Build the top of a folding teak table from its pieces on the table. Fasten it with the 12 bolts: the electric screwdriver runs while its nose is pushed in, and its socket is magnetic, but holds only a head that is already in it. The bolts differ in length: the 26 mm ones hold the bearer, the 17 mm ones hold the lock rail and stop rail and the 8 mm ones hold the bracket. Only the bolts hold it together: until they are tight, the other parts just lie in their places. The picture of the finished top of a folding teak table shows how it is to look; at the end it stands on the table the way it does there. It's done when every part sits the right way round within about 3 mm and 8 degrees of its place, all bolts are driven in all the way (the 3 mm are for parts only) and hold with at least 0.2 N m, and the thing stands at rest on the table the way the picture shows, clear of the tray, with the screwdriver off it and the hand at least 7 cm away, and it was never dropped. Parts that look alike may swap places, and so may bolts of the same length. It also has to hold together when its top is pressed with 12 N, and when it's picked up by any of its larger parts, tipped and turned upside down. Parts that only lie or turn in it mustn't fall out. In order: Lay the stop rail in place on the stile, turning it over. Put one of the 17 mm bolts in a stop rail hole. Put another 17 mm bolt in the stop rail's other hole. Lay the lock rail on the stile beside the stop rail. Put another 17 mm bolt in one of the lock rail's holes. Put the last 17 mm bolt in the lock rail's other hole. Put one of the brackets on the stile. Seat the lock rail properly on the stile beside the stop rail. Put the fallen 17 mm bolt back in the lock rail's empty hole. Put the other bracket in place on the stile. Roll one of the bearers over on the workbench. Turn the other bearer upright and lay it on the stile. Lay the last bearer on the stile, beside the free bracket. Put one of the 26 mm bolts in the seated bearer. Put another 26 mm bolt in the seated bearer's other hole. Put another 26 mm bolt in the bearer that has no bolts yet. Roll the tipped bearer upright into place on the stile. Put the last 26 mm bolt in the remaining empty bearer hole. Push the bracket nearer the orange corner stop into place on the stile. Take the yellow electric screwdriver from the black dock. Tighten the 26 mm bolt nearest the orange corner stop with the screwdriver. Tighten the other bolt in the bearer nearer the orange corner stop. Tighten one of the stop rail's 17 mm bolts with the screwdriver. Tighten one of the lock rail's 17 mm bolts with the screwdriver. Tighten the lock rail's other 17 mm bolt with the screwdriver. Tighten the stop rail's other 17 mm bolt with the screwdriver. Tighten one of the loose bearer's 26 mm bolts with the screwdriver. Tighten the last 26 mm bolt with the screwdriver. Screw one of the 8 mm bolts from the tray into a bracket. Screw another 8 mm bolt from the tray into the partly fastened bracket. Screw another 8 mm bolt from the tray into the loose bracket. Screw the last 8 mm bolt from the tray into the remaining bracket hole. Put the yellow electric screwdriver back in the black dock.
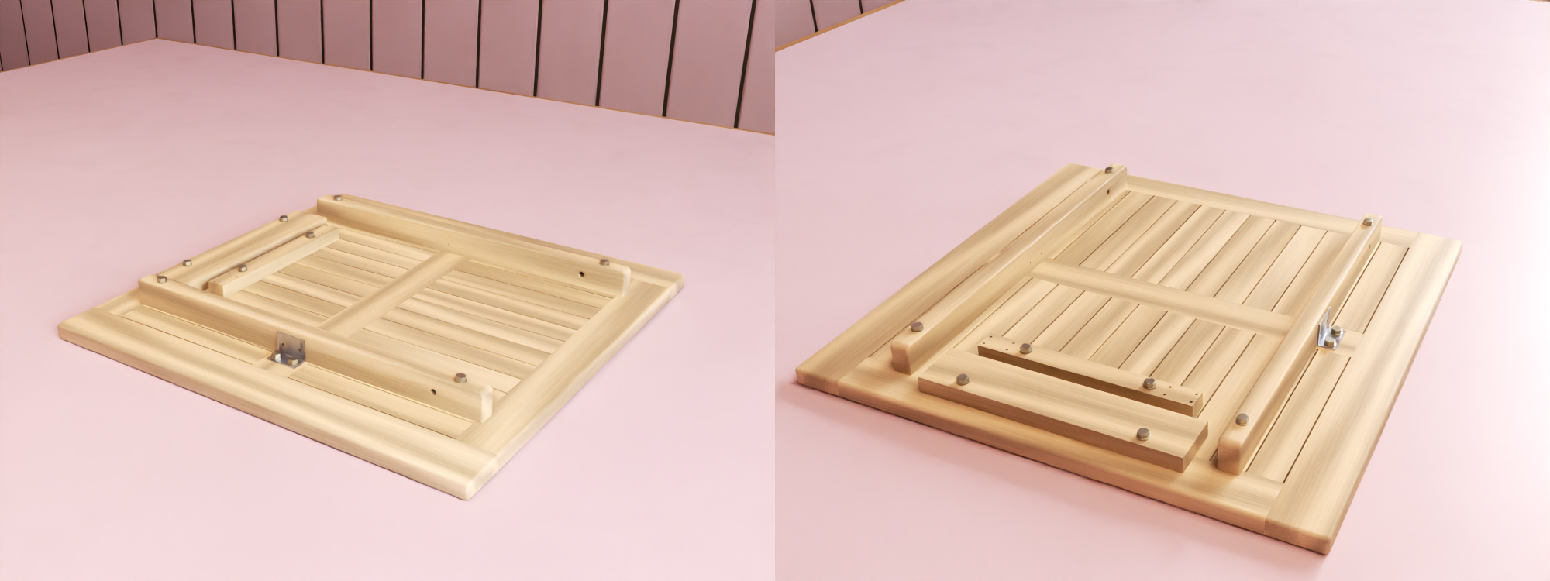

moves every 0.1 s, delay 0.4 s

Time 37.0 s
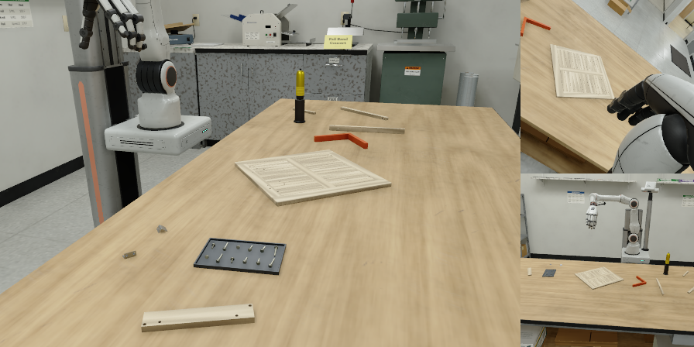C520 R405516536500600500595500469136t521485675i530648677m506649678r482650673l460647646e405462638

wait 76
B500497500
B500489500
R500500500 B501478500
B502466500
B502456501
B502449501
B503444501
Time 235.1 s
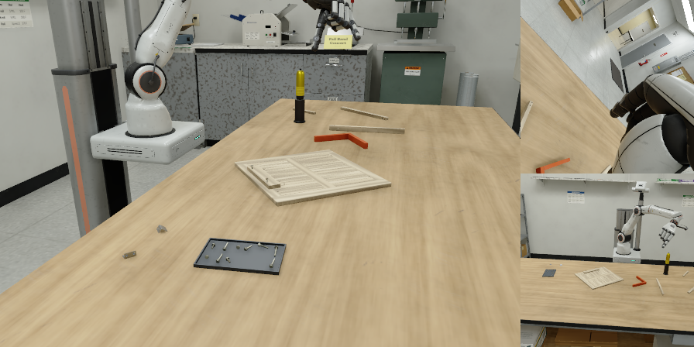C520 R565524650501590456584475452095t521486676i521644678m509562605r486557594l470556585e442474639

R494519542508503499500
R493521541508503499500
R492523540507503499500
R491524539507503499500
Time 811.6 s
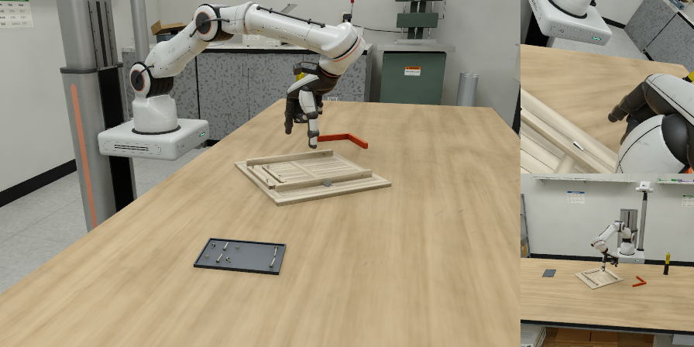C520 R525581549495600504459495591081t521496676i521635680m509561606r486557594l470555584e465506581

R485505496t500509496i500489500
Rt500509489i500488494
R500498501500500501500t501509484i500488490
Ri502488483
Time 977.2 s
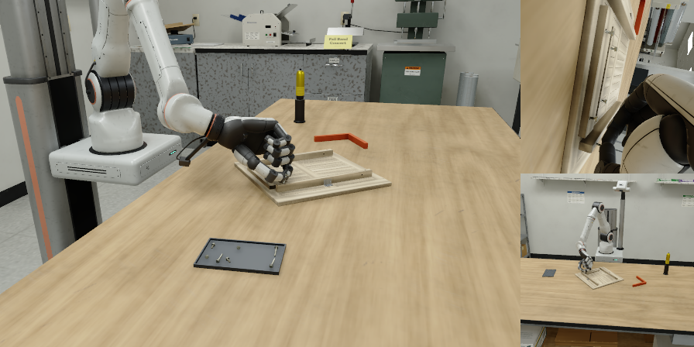C520 R512591489567551447561502579000t524558654i527574656m509562599r486558589l470557580e412470544

hold
R499499501
hold
hold
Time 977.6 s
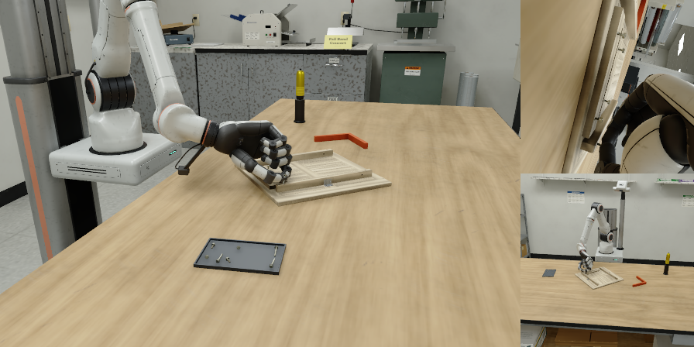C520 R512592489571544445561500579000t524557654i527574656m509562600r486558589l470557580e413472541

hold
Rt500501500
Rt500499500i500499500
Ri500501500
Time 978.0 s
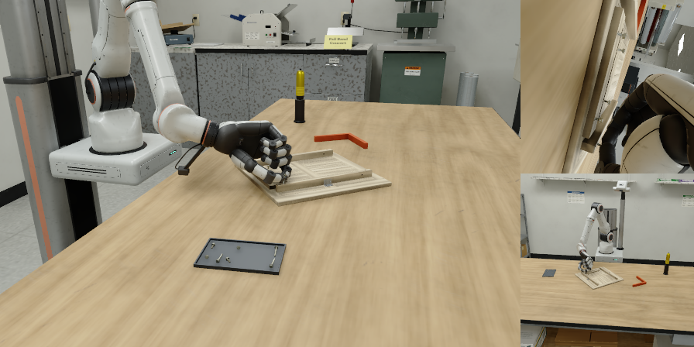C520 R512592489571544445561500579000t524557654i527574656m509562600r486558589l470557580e413472541

Rt500497500i499504500m500500501
Ri499505500m500500502r500500502l500499501
Rm500500503r500499503l500499503
Rm500500504r500499504l500499504
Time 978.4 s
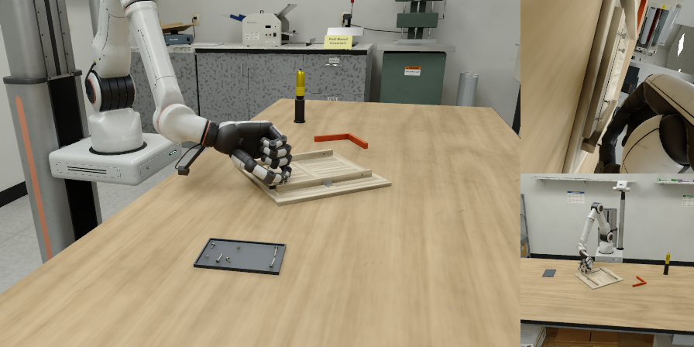C520 R512592489571544445561500579000t524557655i527574657m509562600r486558589l470557580e413472541

hold
Rt500498500i500502500m500500502
Rm500500501r500500501
Ri500502500
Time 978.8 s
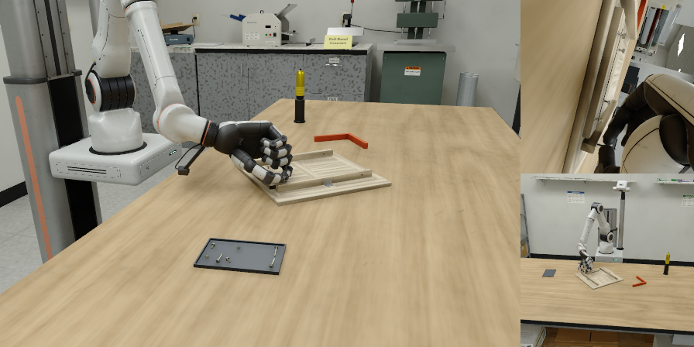C520 R512592489571544445561500579000t524554655i526579657m509562602r486558591l470556582e413472541

Rl500500501
hold
hold
hold
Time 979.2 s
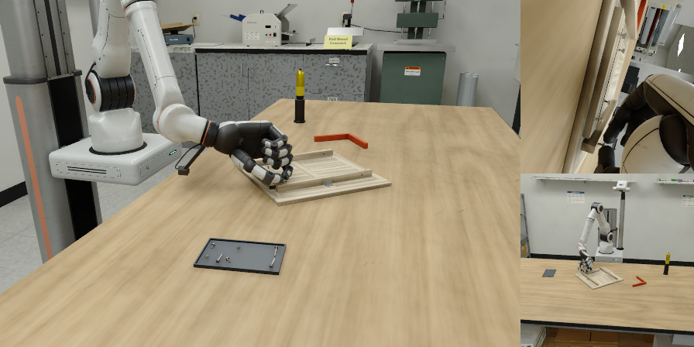C520 R512592489571544445561500579000t524553655i526581657m509562605r486557593l470556584e413472541

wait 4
R498496501
R496492502
R496488502
R497486501
R497484501
R498484501
R499490501
